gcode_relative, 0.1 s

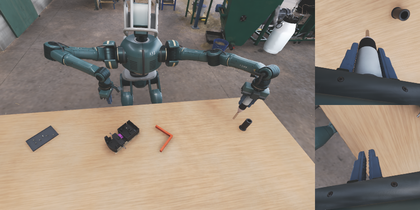R 341 -229 153, 0 1 -100, 97 -25 0, 7. L 545 520 279, 0 0 -100, 51 86 0, 37. Base. Camera 1003 -75 863, -64 15 -75, 15 99 6

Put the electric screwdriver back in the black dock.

T1 G91 G1 X0.0 Y0.0 Z0.0 A0.0 B0.0 C0.0 S8.6
T2 G91 G1 X0.0 Y0.0 Z0.0 A0.0 B0.0 C0.0 S1.3
M100 (base) -0.3 15.1 0.0
